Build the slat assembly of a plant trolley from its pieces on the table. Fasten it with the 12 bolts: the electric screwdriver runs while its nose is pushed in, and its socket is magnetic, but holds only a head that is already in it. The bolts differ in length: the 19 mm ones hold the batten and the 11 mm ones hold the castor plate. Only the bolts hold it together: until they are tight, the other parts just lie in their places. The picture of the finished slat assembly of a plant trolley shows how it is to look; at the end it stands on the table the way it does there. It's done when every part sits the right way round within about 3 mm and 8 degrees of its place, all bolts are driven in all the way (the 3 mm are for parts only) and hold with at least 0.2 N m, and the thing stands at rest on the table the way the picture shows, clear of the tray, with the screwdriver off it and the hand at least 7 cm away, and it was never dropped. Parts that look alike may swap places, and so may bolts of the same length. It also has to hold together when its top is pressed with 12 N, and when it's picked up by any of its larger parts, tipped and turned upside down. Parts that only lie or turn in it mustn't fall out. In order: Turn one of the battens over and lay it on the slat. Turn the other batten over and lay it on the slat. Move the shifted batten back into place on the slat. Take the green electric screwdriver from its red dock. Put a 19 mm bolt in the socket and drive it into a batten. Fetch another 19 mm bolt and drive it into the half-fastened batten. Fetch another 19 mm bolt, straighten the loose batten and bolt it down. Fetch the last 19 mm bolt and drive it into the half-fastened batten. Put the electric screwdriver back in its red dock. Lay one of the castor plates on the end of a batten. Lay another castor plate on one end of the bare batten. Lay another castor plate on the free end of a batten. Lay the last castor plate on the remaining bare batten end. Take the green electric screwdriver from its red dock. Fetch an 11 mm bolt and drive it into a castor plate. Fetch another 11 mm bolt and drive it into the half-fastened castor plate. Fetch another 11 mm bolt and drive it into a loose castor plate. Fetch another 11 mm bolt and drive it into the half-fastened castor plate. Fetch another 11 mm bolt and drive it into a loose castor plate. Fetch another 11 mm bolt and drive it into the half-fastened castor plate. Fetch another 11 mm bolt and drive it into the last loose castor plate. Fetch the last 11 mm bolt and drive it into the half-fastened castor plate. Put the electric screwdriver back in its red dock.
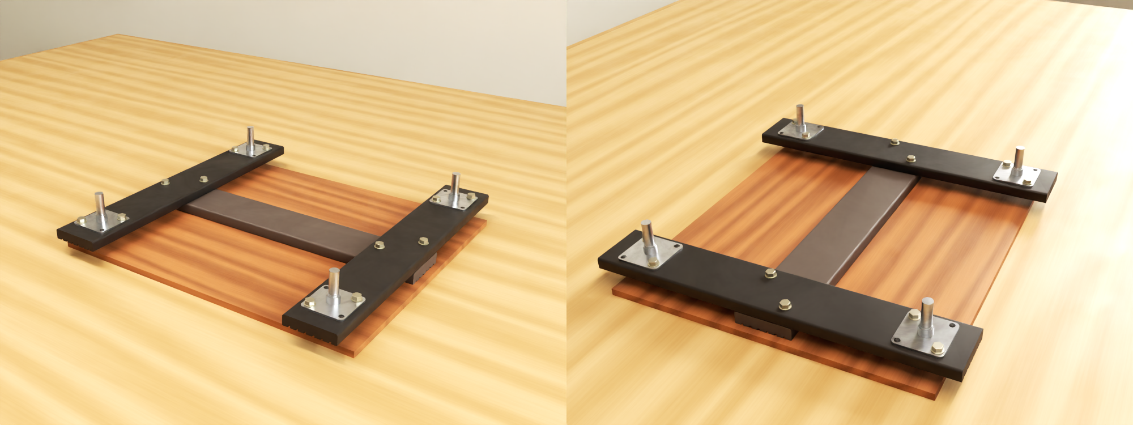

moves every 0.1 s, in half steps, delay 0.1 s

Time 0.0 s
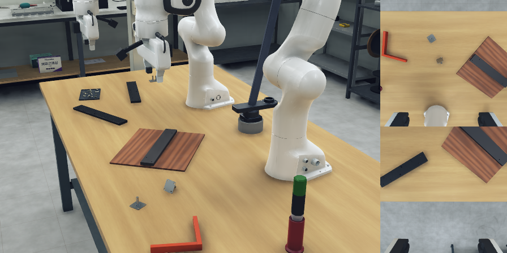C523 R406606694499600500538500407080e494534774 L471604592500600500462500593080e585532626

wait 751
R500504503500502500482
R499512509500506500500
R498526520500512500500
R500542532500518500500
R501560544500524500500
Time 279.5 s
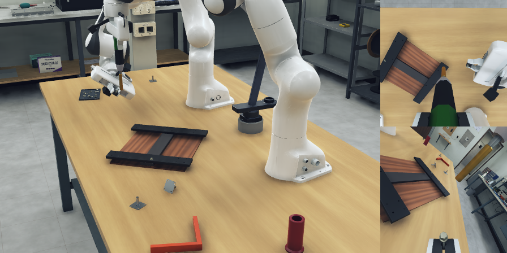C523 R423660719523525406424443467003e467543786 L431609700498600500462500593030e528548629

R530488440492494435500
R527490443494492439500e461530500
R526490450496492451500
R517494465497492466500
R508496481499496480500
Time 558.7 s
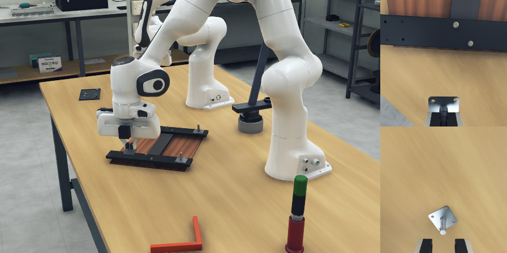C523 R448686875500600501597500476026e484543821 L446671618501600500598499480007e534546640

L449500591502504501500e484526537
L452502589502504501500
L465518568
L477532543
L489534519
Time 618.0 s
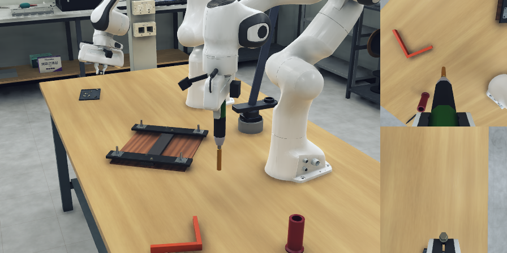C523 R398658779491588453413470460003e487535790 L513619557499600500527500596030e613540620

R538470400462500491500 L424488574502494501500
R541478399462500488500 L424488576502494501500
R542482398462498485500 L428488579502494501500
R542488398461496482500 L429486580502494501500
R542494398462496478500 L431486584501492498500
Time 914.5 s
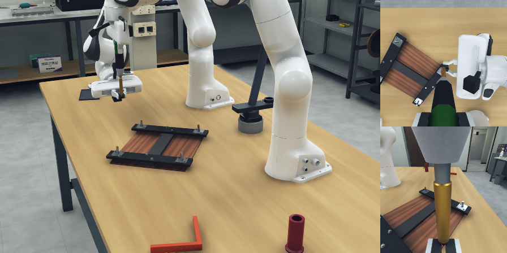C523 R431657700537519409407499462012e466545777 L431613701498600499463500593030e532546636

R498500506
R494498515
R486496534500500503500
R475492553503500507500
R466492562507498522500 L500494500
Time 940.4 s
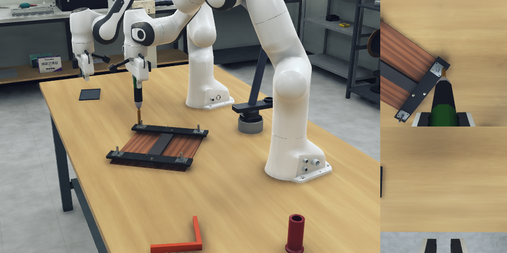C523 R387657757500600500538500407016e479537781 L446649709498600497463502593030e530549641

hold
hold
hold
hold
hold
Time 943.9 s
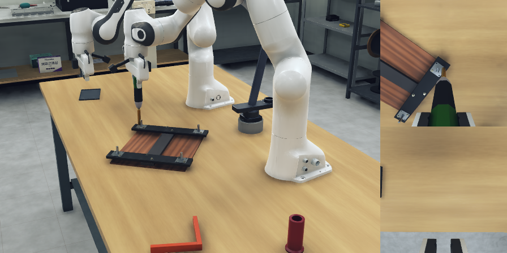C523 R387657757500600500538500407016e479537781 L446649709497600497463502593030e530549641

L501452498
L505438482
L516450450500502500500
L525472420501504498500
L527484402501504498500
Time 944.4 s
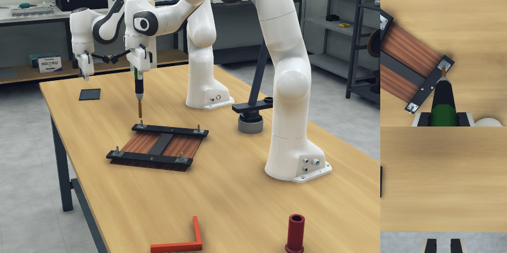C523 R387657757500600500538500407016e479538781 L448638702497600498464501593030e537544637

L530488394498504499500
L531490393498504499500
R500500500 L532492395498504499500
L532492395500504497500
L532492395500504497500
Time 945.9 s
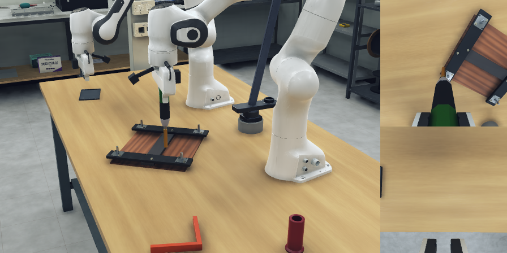C523 R387657757500600500538500407016e479538781 L477632618498600500475500597030e585532624

L553492403498500499500
L555492404
L557492405
L559490405
L563490407498498499500
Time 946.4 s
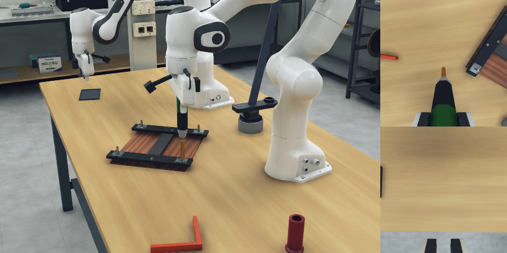C523 R387657757500600500538500407016e479538781 L492631592498600500476500597030e598535624

L564488408498496499500
L568488411
L571490413498496499500
L572492414498496499500
L573492417500494500500
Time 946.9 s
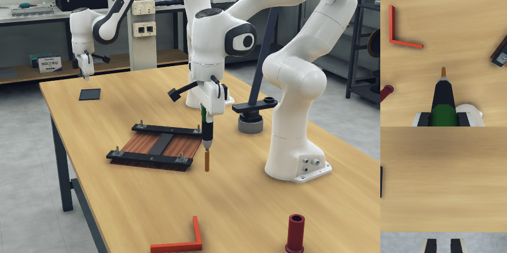C523 R387657757500600500538500407016e479538781 L510628568498600500474500597030e607538628

L575492418
L576492419498494499500
L576490419498494499500
L576490419498494499500
L577492417498494499500e496496492
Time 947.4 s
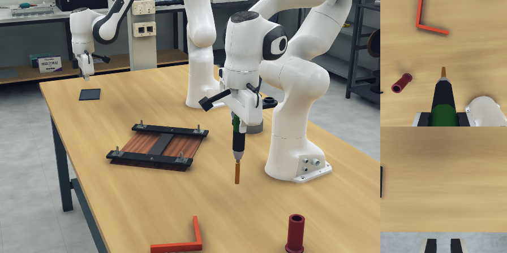C523 R387657757500600500538500407016e479538781 L530627547497600500470499595030e609539631

L579494419498494499500
L578492420498494499500
L578490420498494499500
L577490417498494499500
L571496423498494499500
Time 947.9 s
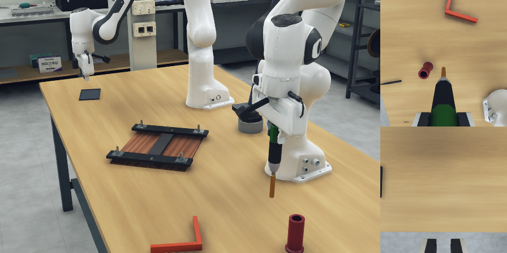C523 R387657757500600500538500407016e479537781 L551625526497600500465499594030e606538628

L558504438498494499500
L539514459
L520518478
L507518493
hold
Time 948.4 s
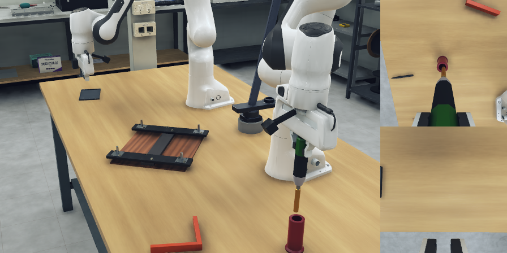C523 R387657757500600500538500407016e479537781 L562628514497600499463499593030e601535621

hold
hold
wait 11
L500502500
L501508498
L502518497
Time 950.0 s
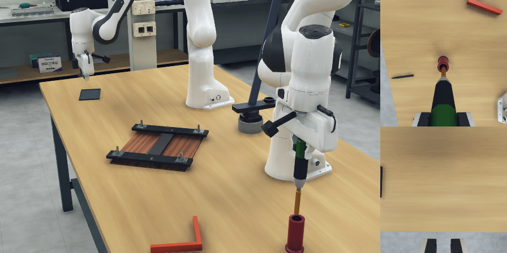C523 R387657757500600500538500407016e479538781 L562629514497600499463500593030e600535620

L502530497
L501542498
L500556500
L500562500
L500560500
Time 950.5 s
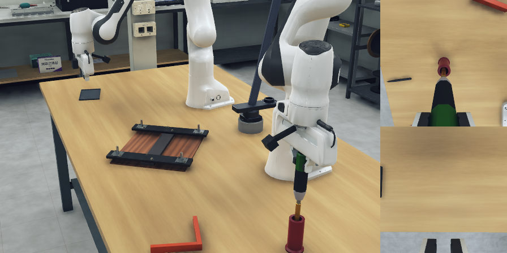C523 R387657757500600500538500407016e479537781 L562639513497600499463500593030e596534615

L500552500
L499540502
L502528501
L502518501
L502514501
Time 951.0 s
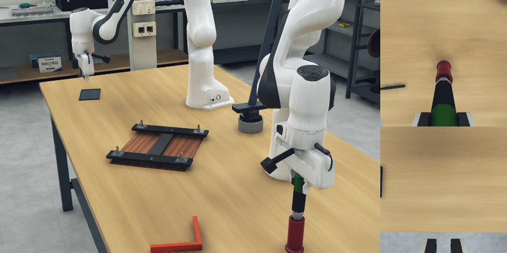C523 R387657757500600500538500407016e479537781 L562652513497600499463500593030e586533607

L500508500
L500504500
hold
L501504498500500497500
hold
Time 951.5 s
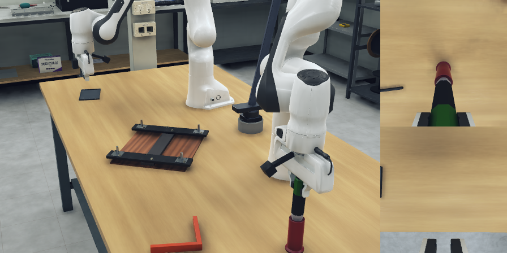C523 R387657757500600500538500407016e479537781 L562654514497600499463499593030e585533606

hold
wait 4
L502504501498500499520
hold
hold
L500504500
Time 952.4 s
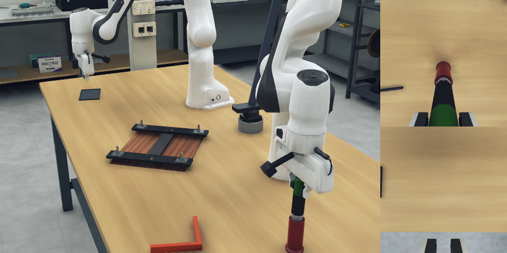C523 R387657757500600500538500407016e479537781 L562654514497600499463499593043e585533606

hold
hold
L500496500
L501488498
L501474498
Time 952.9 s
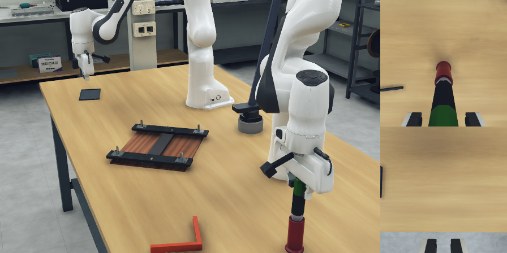C523 R387657757500600500538500407016e479537781 L562654514498600499463500593050e584533606

L502460501
L502450501
L502446501
L503454500
L501468498
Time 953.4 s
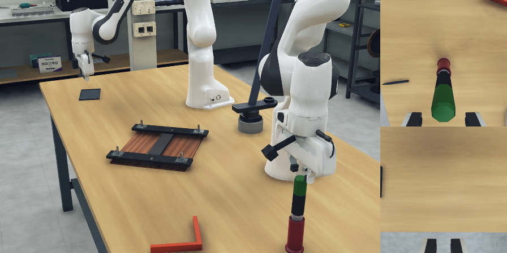C523 R387657757500600500538500407016e479538781 L563642514497600499463500593050e593534613

L500484500
hold
hold
hold
hold
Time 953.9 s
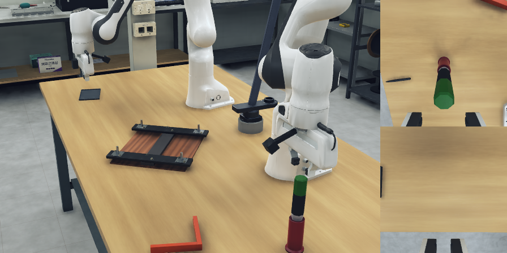C523 R387657757500600500538500407016e479537781 L563639514497600499463500593050e596534615

hold
hold
hold
hold
hold
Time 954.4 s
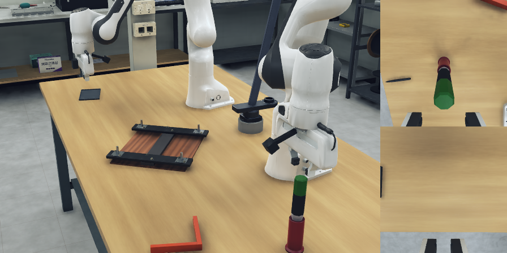C523 R387657757500600500538500407016e479537781 L563639514497600499463500593050e596534615

done
